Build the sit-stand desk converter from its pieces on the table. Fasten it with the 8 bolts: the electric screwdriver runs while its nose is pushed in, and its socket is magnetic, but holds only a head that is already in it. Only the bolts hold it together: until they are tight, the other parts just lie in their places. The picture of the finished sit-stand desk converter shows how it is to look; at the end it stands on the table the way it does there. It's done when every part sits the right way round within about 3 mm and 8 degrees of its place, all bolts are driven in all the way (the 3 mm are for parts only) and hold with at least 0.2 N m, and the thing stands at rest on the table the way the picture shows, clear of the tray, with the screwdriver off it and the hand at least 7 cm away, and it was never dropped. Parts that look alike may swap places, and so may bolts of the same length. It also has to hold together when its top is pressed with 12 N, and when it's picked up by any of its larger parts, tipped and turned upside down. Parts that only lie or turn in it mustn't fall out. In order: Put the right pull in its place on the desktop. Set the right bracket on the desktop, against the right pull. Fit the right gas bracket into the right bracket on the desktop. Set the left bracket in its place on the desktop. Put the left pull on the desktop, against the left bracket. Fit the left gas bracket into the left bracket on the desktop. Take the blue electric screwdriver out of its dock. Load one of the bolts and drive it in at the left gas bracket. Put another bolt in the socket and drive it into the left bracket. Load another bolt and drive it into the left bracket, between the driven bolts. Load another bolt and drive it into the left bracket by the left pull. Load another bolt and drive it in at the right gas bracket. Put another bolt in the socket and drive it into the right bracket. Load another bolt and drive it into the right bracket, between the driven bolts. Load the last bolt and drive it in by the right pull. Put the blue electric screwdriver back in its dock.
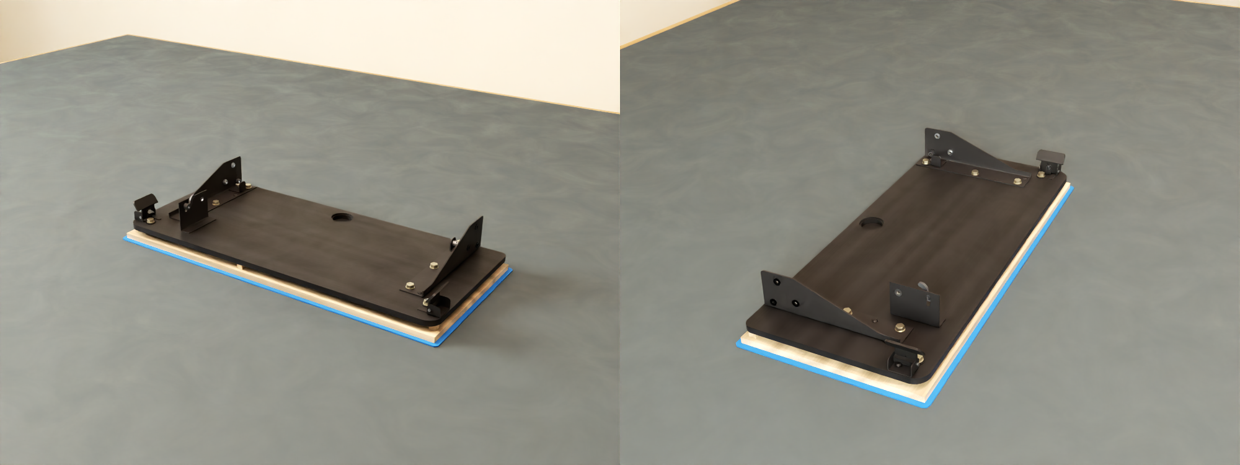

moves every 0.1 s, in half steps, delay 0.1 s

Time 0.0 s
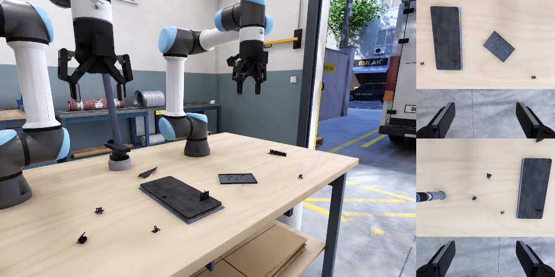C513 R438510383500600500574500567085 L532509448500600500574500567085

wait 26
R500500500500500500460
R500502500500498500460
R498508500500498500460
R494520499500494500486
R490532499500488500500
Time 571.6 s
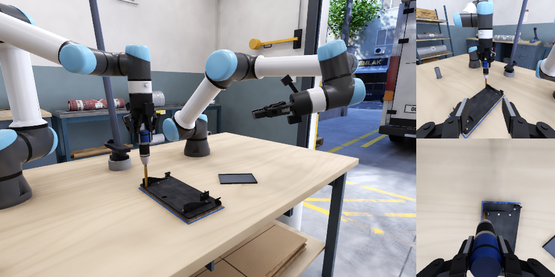C513 R442548452500600502572499570035 L536524438404524514514500599050

R492460485
R483458474
R474458461500502500500
R466462444500506500500
R460468429498508500500
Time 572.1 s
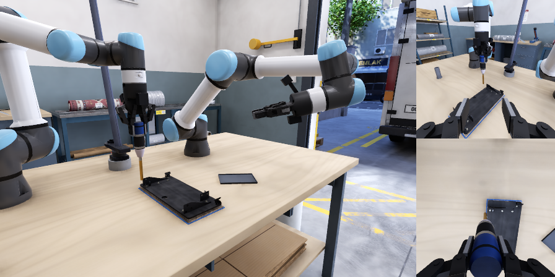C513 R438538447501600502572498569035 L536524438404524514514500599050

R453472418498508502500
R448472415500506502500
R446472413500506502500
R446472413498508502500
R450474414498508502500
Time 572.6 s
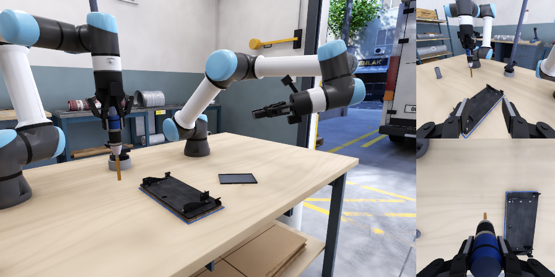C513 R425531425501600503577497564035 L536524438404524514514500599050

R452476414498508502500
R452478410498508502500
R453478406498508502500
R453478406498508502500
R449476403498508502500
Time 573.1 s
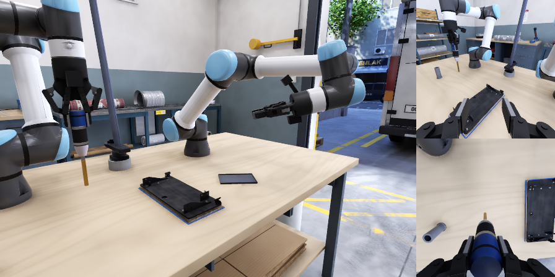C513 R411525401501600502581498558035 L536524438404524514514500599050

R449474405498508502500
R447472405500508502500
R446470409500508502500
R446470411498508502500
R448476411498508502500
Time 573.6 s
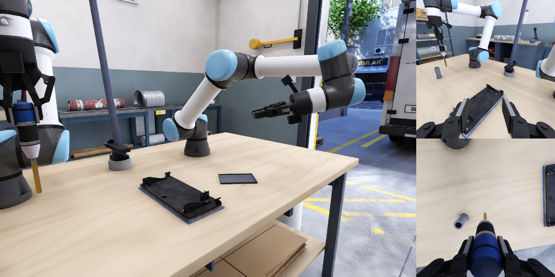C513 R397518376501600502585498552035 L536524438404524514514500599050

R456484416500506500500
R462494429500506500500
R466500444498506502500
R477510459498504502500
R487516474
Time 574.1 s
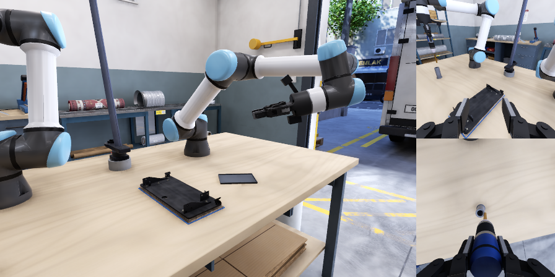C513 R385515356501600502588498547035 L536524438404524514514500599050

R493518487
R496516496
R500510500
R502504502
hold
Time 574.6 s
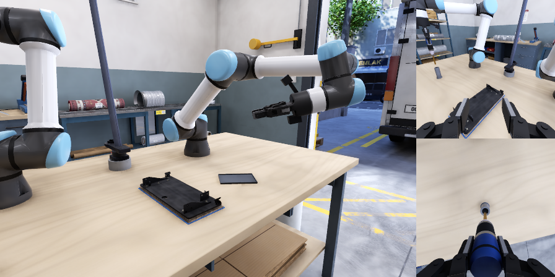C513 R383519352501600501589499546035 L536524438404524514514500599050

R500500500
hold
R500498500
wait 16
R500500500
R500508502
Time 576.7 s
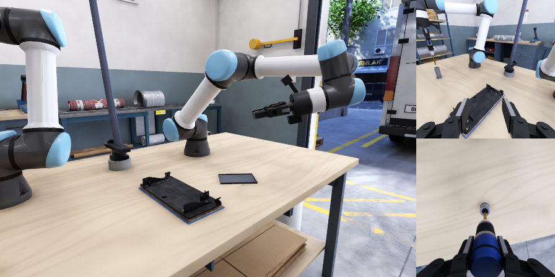C513 R383520352501600501589499546035 L536524438404524514514500599050

R502518500
R502530500
R500544500
R498554500
R496560502
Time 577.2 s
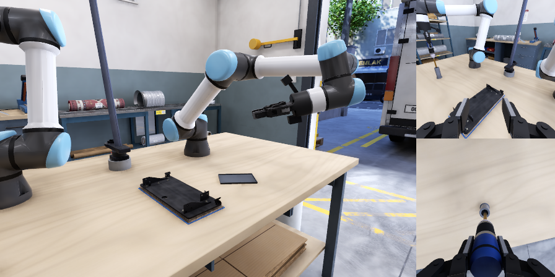C513 R384527352501600501589499546035 L536524438404524514514500599050

R496562502
R500560502
R500554502
R500542502
R500526502
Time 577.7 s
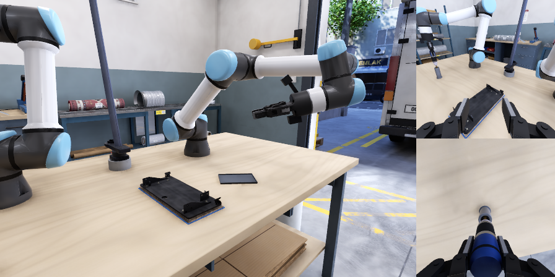C513 R383544353501600501589499546035 L536524438404524514514500599050

R500512500
R500502498
hold
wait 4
R502500500
R502502498
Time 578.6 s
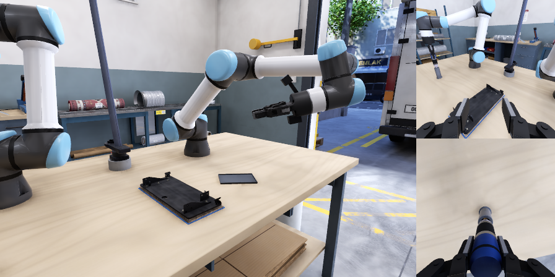C513 R383548353501600501589499546035 L536524438404524514514500599050

R502504498
R500506500
R500506500
R500506498
R498506498
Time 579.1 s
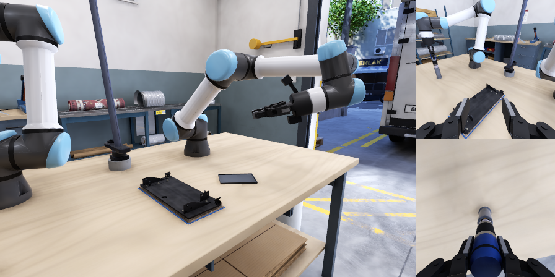C513 R383549352501600501589499546035 L536524438404524514514500599050

R498504500
R500498500
hold
hold
hold
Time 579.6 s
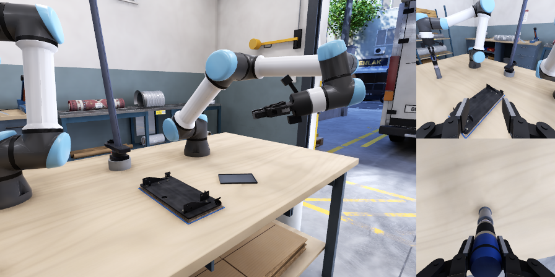C513 R383550352501600502589499546035 L536524438404524514514500599050

hold
hold
hold
R500500500500500500527
hold
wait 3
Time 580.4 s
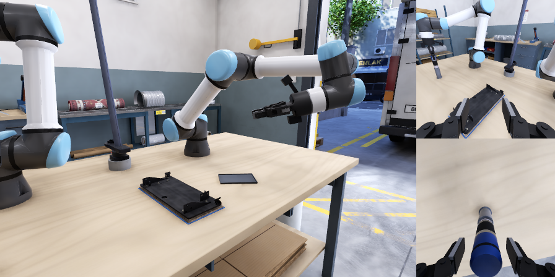C513 R383550352501600501589499546063 L536524438404524514514500599050

hold
R500498500
R502494500
R502484500
R502470498
R500454498
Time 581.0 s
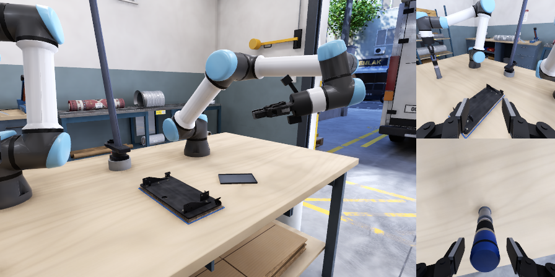C513 R383548352501600501589499546063 L536524438404524514514500599050

R500444500
R500438502
R500442500
R502450498
R502468498
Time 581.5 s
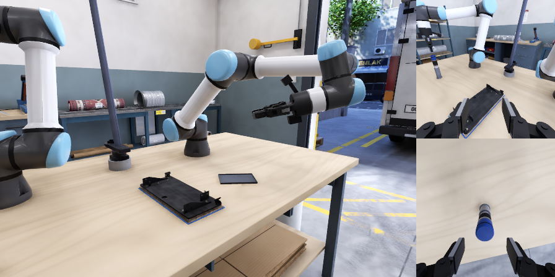C513 R384533352501600501589499546062 L536524438404524514514500599050

R500484500
hold
R500498498
hold
R500500500
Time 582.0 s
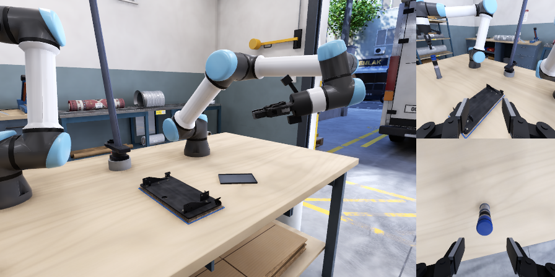C513 R384529352501600501589499546063 L536524438404524514514500599050

hold
hold
hold
hold
hold
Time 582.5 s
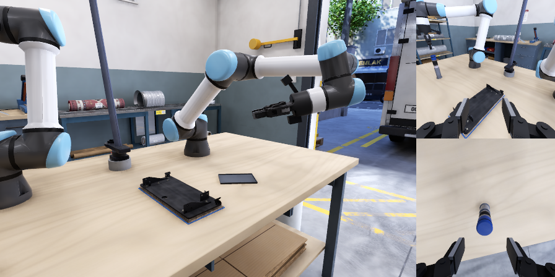C513 R384529352501600501589499546063 L536524438404524514514500599050

hold
hold
hold
hold
hold
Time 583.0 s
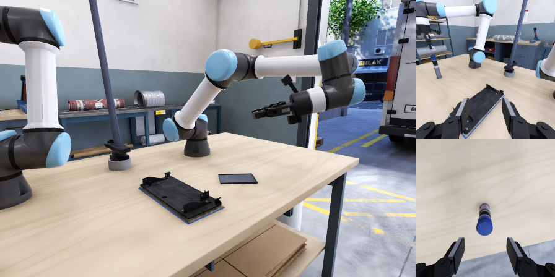C513 R384529352501600501589499546063 L536524438404524514514500599050

done
